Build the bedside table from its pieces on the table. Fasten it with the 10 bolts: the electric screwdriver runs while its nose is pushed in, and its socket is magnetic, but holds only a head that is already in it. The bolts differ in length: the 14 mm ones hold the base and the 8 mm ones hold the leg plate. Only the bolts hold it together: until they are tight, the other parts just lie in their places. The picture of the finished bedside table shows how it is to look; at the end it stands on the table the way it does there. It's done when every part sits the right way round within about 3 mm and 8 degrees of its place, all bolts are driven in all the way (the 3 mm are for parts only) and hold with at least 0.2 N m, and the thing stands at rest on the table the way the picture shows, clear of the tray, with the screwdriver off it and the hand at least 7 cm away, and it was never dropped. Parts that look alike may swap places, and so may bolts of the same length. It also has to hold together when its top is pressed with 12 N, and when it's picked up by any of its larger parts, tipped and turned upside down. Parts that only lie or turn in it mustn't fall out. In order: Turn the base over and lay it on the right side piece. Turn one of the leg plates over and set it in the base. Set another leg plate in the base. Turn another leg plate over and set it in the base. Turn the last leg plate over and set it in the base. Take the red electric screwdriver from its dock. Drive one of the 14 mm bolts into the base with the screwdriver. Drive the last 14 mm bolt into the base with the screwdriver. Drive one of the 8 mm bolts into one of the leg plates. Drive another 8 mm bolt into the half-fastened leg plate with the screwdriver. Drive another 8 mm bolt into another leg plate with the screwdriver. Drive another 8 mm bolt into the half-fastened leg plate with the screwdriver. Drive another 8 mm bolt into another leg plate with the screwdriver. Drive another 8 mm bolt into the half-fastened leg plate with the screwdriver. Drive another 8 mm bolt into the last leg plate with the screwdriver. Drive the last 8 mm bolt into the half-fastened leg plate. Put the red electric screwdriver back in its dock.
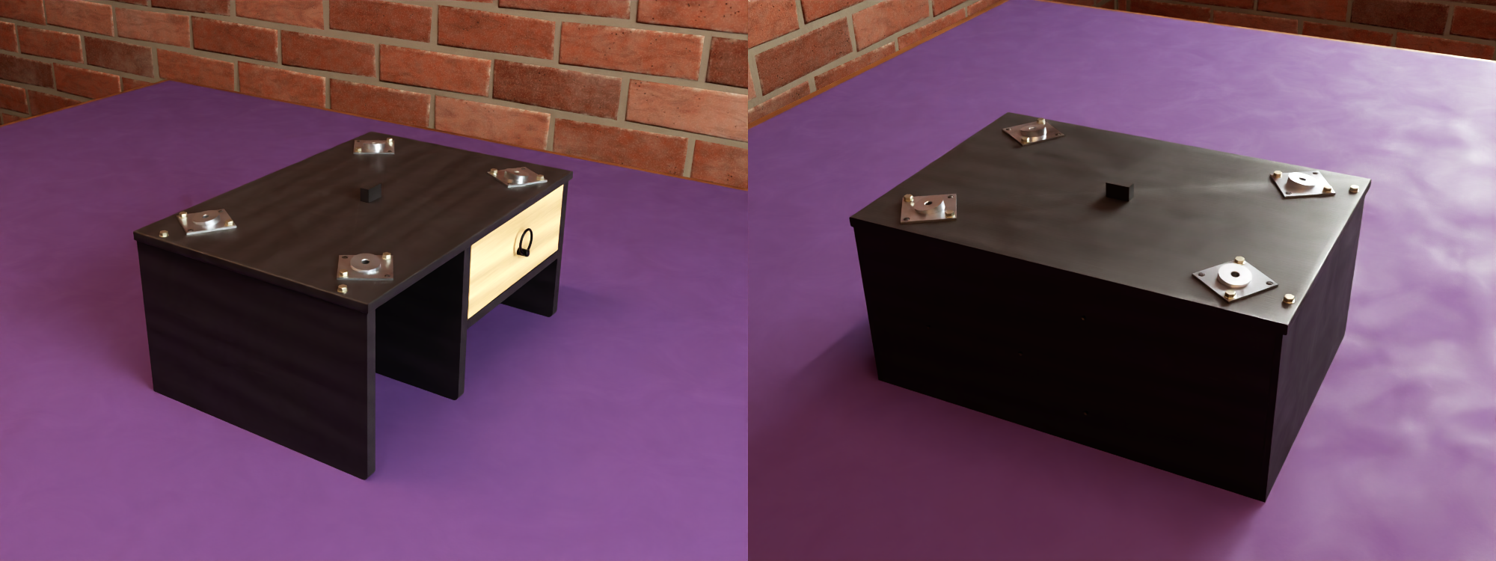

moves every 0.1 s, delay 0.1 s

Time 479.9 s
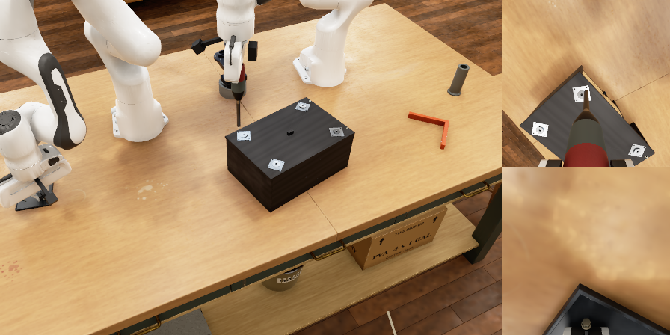C546 R350749464496600504430500429003e379599505 L490667496499600500509500600035e559590591

R500487500
R500484500
R500485500
R500490500
R500495500
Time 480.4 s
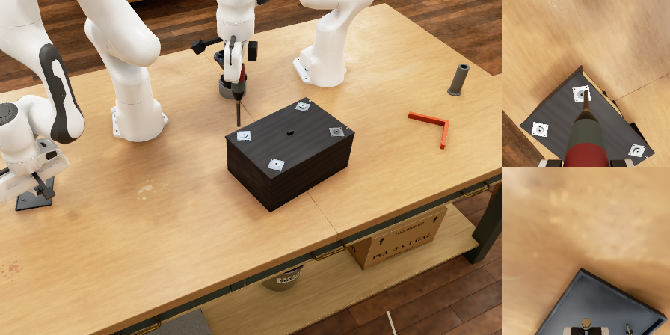C546 R350743464496600504430500429002e382596510 L490667496499600500509500600035e559590591

hold
hold
hold
hold
hold
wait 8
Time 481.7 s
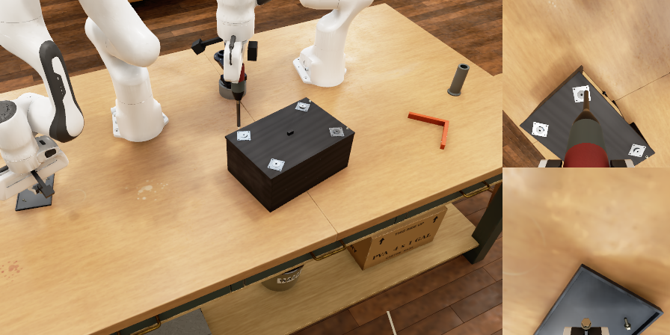C546 R350741464496600504430500429002e382595511 L490667496499600500509500600035e559590591

hold
hold
hold
hold
hold
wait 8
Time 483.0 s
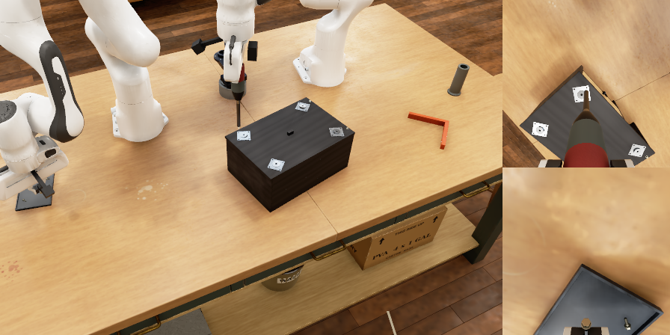C546 R350741464496600504430500429002e382595511 L490667496499600500509500600035e559590591

hold
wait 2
L500502500
L499508501
L499514501
L499511501
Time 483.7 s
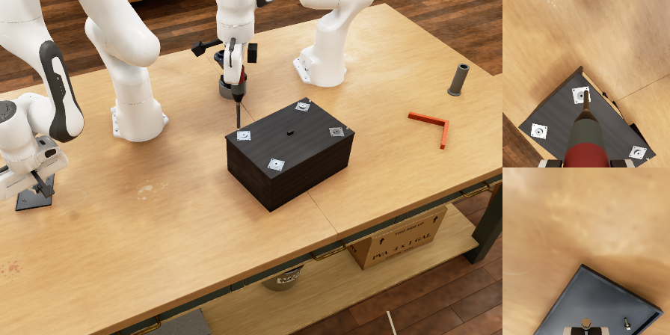C546 R350741464496600504430500429002e382595511 L490670496499600500509501600035e559590591

L500505501
hold
hold
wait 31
R500499500 L500500500
R501496499 L500502500
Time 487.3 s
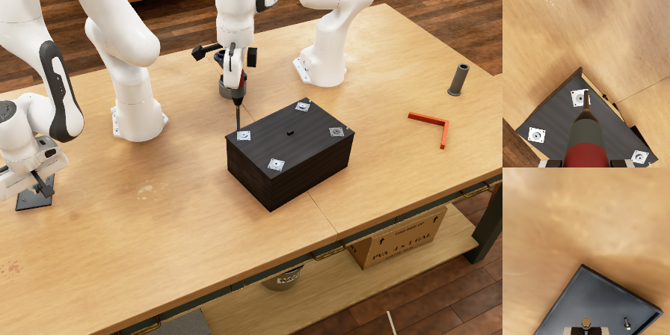C546 R350741464496600504430500429002e382595511 L490671496499600500509500600035e559590590

R505492497500499499500 L501504500
R512487492500497497500 L501504500
R522483487501495494500 L500505500
R533480482502493492500 L500505500
R542479479502492491500 L500505500
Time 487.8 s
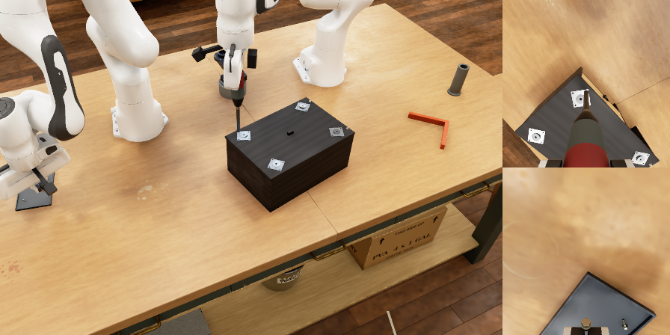C546 R355737461500600504432503426002e386592515 L490672496499600500509500600035e559590590

R547480479502492490500
R548481481501492489500
R549482483501491489500
R549482484500492490500
R550483487500492490500
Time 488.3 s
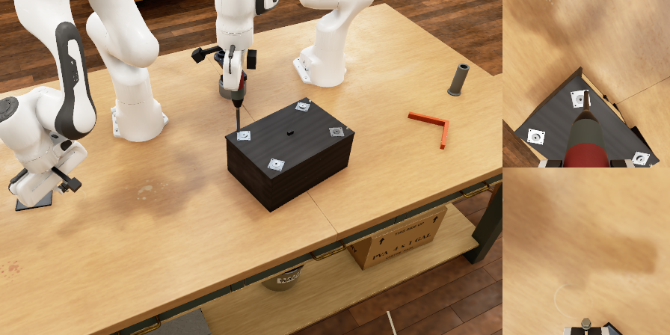C546 R381725450518598509447517417002e399588520 L490673496499600500509500600035e559591589

R549483489500492490500
R549483491500492490500 L501504500
R550482493500493490500
R551482496499493489500
R551483500499493489500
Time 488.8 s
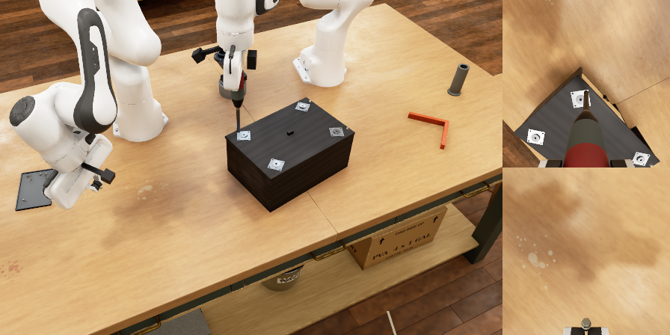C546 R407716446533594512463524410002e408586524 L490673496499600500509500600035e559591589

R550483503499493489500
R550482506499493490500 L500504500
R549481508498493489500
R549480511498493489500e517499519 L500504501
R549481512498492488500
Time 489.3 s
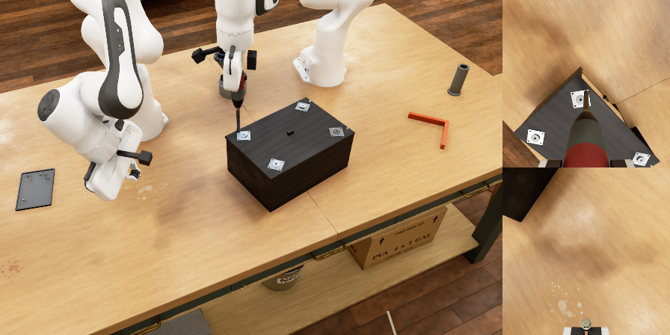C546 R433707448548587514479527406002e416585533 L490673496499600500509500600035e559591589

R549481513497492488500
R549481512497493487500
R547480511497494488500
R542482508497494489500 L501504500
R534486505497495491500
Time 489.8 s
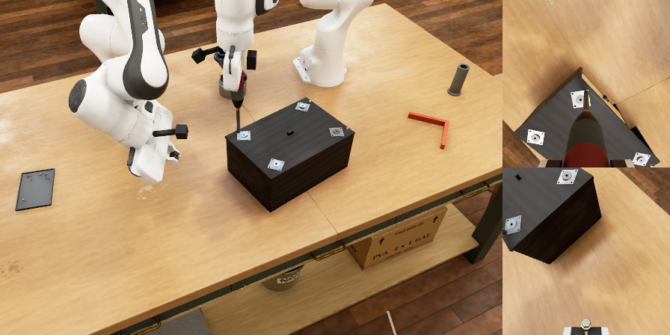C546 R458697454562576517497524403002e420585541 L490673496499600500509500600035e559591589

R523491502498497494500
R513494501500498496500
R505497500500499498500
hold
hold
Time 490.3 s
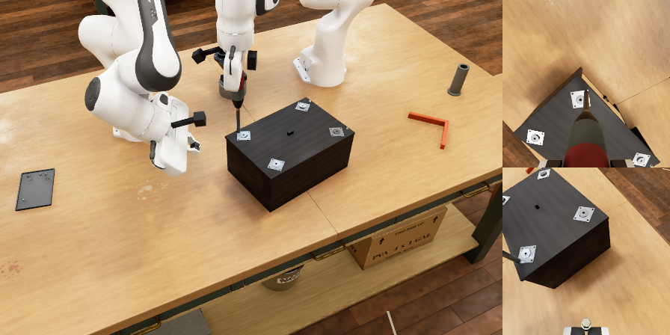C546 R467693455567572519504522402002e420585541 L490673496499600500509500600036e559591589

hold
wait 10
R503500501 L500501500
R508500503 L500499500
R517500508e507501507 L500492500
R524499512 L501485498500499501500
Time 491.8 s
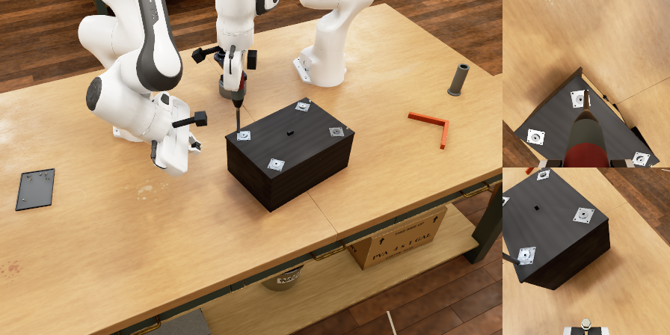C546 R469693456567572518503522402002e421586542 L490673496499600500509500600036e559591590

R527499514 L505476490501494503500
R526500513 L509475480503489506500
R521501510 L513478473505485508500
R514501506 L514480470505484509500
R507500502 L515482470505484509500
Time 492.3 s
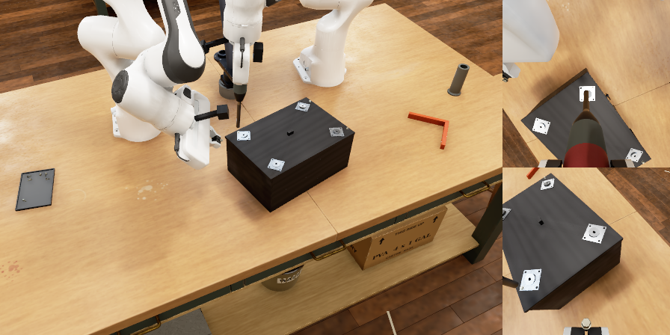C546 R481693462567572518503522402002e423586546 L494662488490599503493496600036e561592586

L514482471506484509500
L515483470506484508500
R500500501 L514484470507484508500
L513484470507484508500
L514484470508484508500
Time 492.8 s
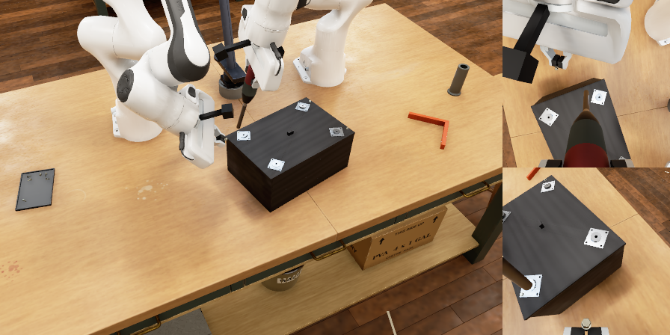C546 R482693462567572518503522402002e423586546 L500654474475596509468483593036e564595578

L514484471509485508500
L514484472509485508500
L514484471509485508500
L513485472509486508500
L506497479508489506500
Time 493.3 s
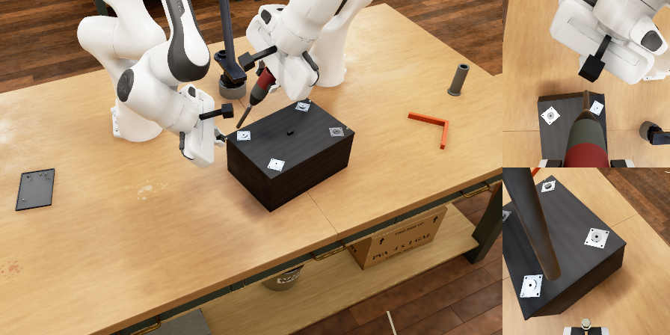C546 R482693463567572518503522402002e423586546 L508646459458590513447464577036e567604565

L497508488506493504500
L492512496503497502500
L495508499
L498503501
L499501501
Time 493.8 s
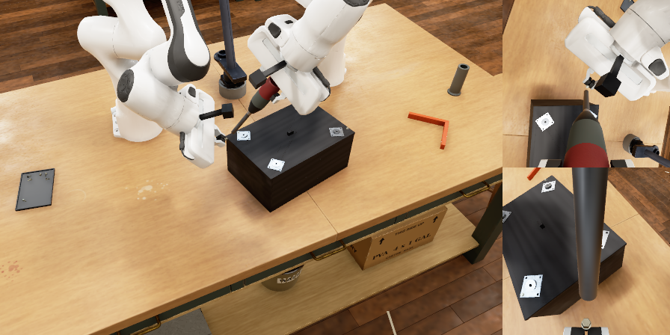C546 R482693463567572518504522402002e423586546 L508648453451586516441454567036e567610559

hold
hold
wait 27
L498502501
L494507502e494498503
L491512503e489496504
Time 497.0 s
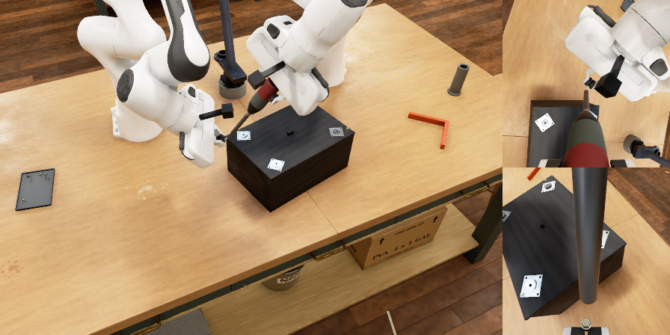C546 R482693463567572518503522402002e423586546 L507650453451586516441454567036e567610559

L491511503
L496506502
Le496498502
hold
hold
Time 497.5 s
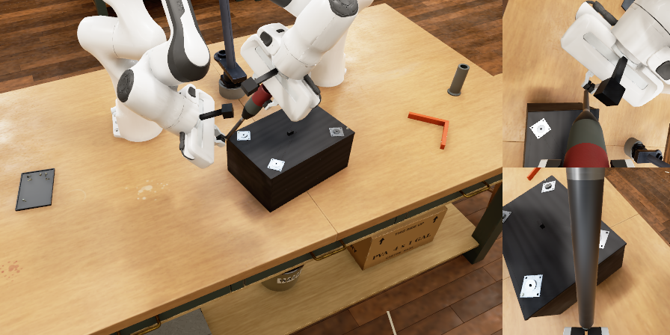C546 R482693463567572518503522402002e423586546 L504654454451586516441454567036e563609561

hold
hold
L500499500
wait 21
L499501500
L499503501
L498503502497505501500
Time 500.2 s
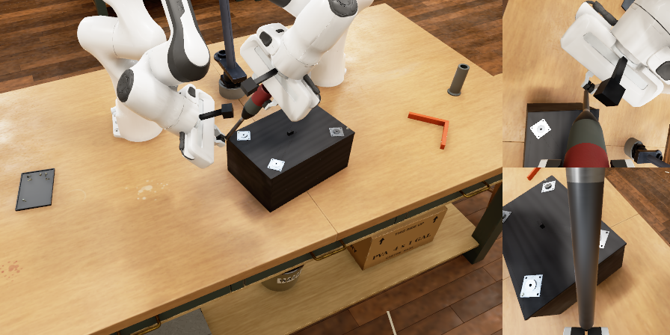C546 R482693463567572518503522402002e423586546 L504654454451586516441454567036e563609561

L499501501493511503500
R500499499 L499500501489520504500
L500500500485527506500
L499500501483531507500
L499500501482532507500
